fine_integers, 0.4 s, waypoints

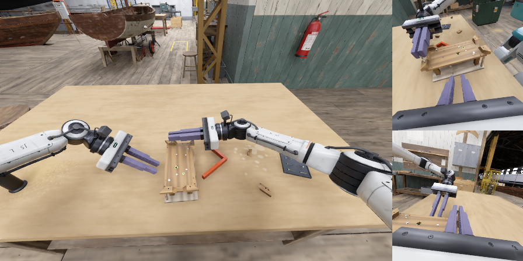R 524 75 879, 0 99 -10, 100 0 0, 6. L 441 141 803, -7 -76 -64, -100 9 0, 20. Base. Camera 153 -3 1253, 73 -2 -68, -3 -100 0
52421,7549,87878,-12833,-12837,-11617,584,44129,14116,80337,16115,-17655,7531,2027,0,0,0

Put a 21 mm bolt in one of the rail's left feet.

52621,7542,87678,-12889,-12873,-11578,30,44080,14115,80274,16116,-17657,7531,2027,0,1,4
